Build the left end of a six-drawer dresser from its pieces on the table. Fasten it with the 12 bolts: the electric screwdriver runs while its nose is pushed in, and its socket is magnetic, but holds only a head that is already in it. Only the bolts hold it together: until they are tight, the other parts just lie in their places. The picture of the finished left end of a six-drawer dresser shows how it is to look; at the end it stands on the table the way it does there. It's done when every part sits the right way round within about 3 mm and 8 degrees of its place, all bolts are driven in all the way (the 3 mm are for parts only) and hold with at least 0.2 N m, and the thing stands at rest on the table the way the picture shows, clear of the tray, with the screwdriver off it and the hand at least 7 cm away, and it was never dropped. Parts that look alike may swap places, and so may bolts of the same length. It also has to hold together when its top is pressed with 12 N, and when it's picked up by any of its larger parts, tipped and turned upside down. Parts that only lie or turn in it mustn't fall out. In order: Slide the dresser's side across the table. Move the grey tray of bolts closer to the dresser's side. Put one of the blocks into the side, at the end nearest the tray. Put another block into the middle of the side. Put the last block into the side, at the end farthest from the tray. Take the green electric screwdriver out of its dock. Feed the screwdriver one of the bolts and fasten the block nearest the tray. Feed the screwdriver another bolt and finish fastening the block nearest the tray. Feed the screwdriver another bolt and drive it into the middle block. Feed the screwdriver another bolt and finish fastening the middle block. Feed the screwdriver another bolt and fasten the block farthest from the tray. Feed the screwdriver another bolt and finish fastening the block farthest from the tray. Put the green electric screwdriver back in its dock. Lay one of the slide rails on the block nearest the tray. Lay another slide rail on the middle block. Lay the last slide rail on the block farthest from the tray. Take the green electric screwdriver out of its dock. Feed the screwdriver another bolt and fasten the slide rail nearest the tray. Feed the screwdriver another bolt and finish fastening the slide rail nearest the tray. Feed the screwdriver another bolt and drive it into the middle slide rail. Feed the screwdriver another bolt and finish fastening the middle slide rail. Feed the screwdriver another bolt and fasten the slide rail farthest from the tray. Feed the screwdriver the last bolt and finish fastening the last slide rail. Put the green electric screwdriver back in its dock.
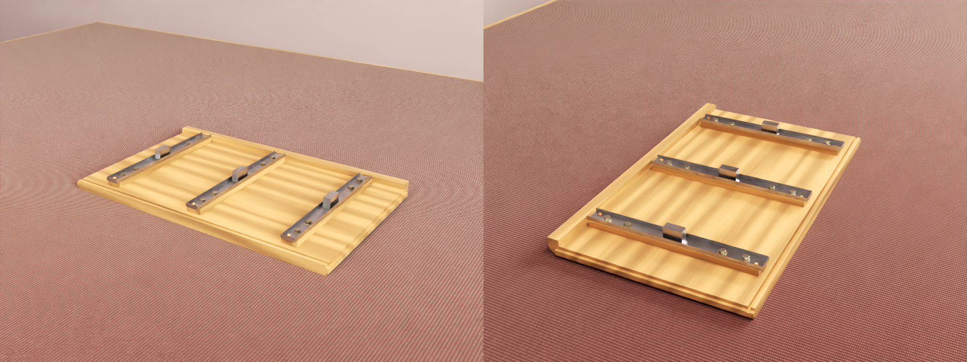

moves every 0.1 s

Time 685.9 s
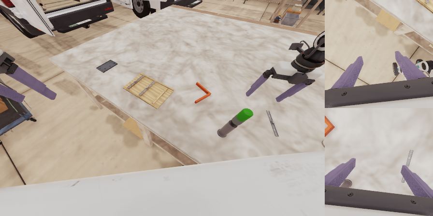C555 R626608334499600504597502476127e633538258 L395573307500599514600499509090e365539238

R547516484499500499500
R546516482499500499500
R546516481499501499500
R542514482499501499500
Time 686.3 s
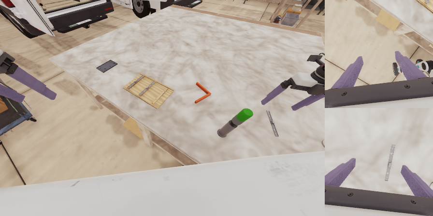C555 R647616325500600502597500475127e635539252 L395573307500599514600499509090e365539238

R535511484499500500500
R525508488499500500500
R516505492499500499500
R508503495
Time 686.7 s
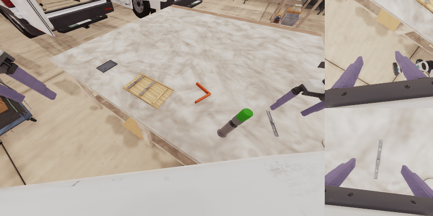C555 R657619321500600501597500476127e636539250 L395573306500599514600499509090e365539238

R503501498
hold
hold
hold
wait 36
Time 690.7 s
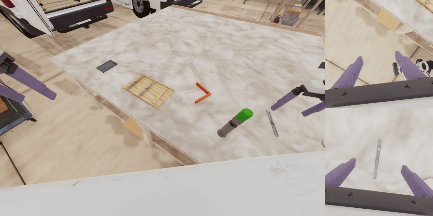C555 R657619320500600501597500476127e636539250 L395573307500599514600499509090e365539238

R500502500500500500460
R499507498500500500460
R498514497500500500460
R497523497
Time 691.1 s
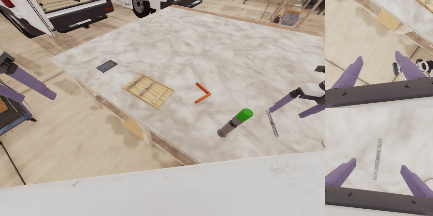C555 R657623320500600501597500476113e636539250 L395573307500599514600499509090e365540238

R496530496500500500460
R496530495500500500460
R497526496501499500460
R499520497501499500460
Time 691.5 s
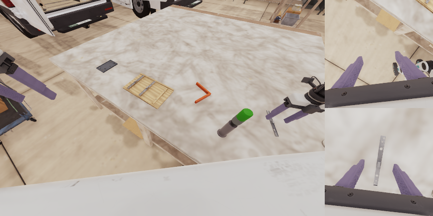C555 R655636318500600501597500476068e635541251 L395573307500599514600499509090e365539238

R499514498500500500460
R500511499500500500464
R500509500500500500500
R500505499
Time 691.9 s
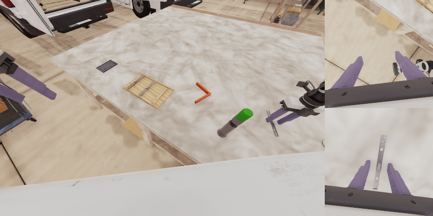C555 R655641317500600501597500476041e635542252 L395573307500599514600499509090e365539238

R500503500
hold
hold
R500500500500500500478
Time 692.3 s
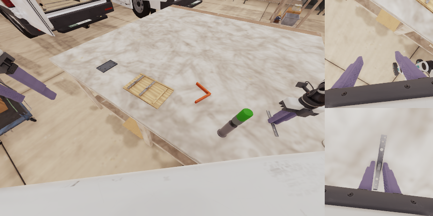C555 R655641317500600501597500476011e635543252 L395573306500599514600499509090e365539238

hold
R500500500
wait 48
R500499500
R500497500
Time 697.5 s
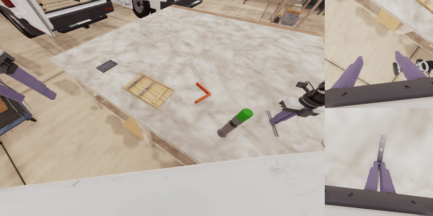C555 R655641317500600501597500476006e635543252 L395573307500599514600499509090e365539238

R500494500
R499485500
R498475500
R494464502500501500500
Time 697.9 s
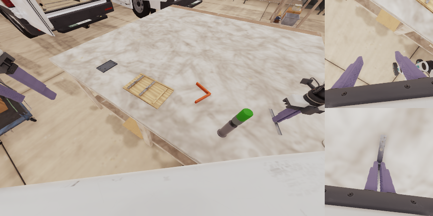C555 R654634317500600501597500476006e636541250 L395573306500599514600499509090e365539238

R491457503500502500500
R487453505500502500500
R483453508499503501500
R480453510499503501500
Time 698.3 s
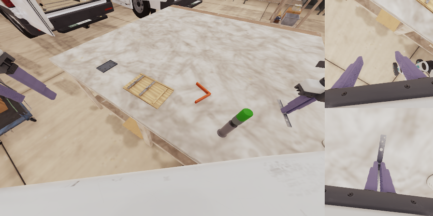C555 R649614320501600501596500473006e637538246 L395573307500599514600499509090e365540238

R478454510499503500500
R476456510500504500500
R474459510500504500500
R472461512499505500500
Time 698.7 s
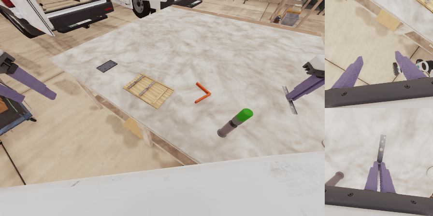C555 R638594324501600501594500467006e636537250 L395573307499599514600499509090e365540238

R469463514499505501500
R467467515500505501500e492492523
R464470516500505500500
R461475518500506500500
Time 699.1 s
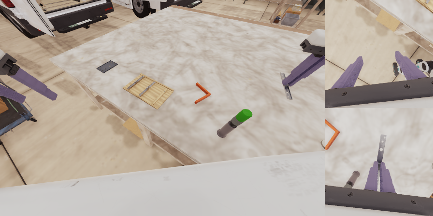C555 R624580331501600501591500460006e632535260 L395574307499599514600499509090e365540238

R458479519500506500500
R456484519500507500500e484492529
R455489518500507500500
R455492519500507501500e482491527
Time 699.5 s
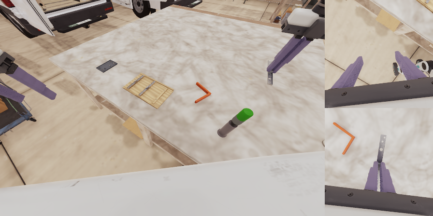C555 R604571339501600501587499450006e626531273 L395573306499599514600499509090e365539238

R454496520500507501500e480488526
R454500520500507501500
R454501520500507500500e477489524
R454503521500507500500
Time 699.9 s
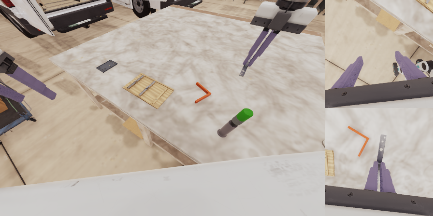C555 R583571348501600500581499441006e616527285 L395574307500599514600499509090e365540238

R455506521501507500500
R457514520501507500500
R458519519501507501500
R460524517501506501500
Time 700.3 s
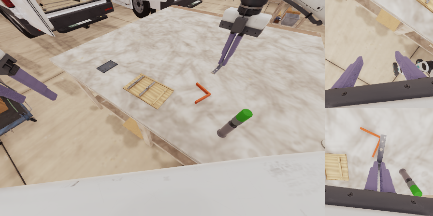C555 R564576357501600500573500432006e603527296 L395574306499599514600499509090e365540238

R463529516501506500500
R467534515500505500500
R470537515500505500500
R472539513501505500500
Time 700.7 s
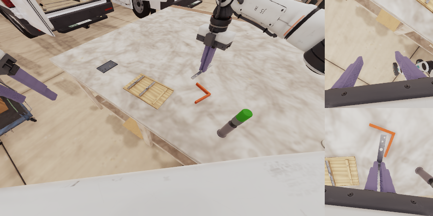C555 R548591364501600499567499426006e590533303 L395574306499599514600499509090e365540238

R474542511501504501500
R477543510501503501500
R478543509501503500500
R481538507501503500500
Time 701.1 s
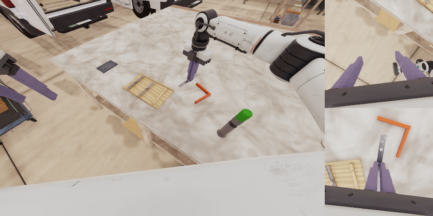C555 R537610369501600500563499422006e580541307 L395574306499599514600499509090e365540238

R484532506501502500500
R489523505501502500500
R493515503
R497507502
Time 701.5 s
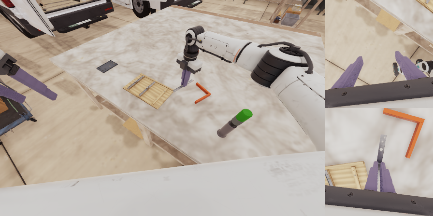C555 R532622371501600500561500420006e573547308 L395574306500599514600499509090e365540238

hold
R500499500
hold
hold
hold
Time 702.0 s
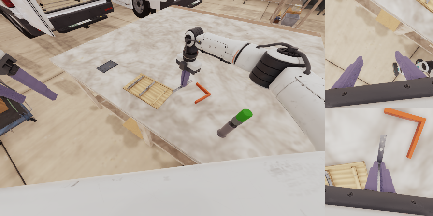C555 R532622371501600501561500421006e572547308 L395574307500599514600499509090e365540238

R499500500 B500500504
R493500501500499500500 L496500495500499500500 B500500516
R480500503500497500500 L488500487500496500500 B500500533
R468499504500494499500 L482500479500494500500 B500500549
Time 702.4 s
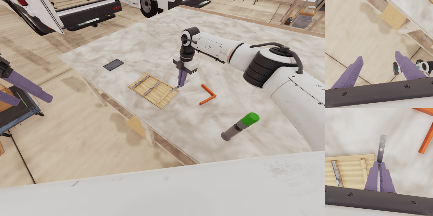C555 R526622372500600500563500423006e570547307 L392574303499599514599500513090e364539237

R464499505500493499500 L480500476500494499500 B500500558
R471499504501495500500 L484500480500495500500 B500500560
R485500502 L493500489 B500500556
R501500501501500500500 L502499500500500500500 B500500545
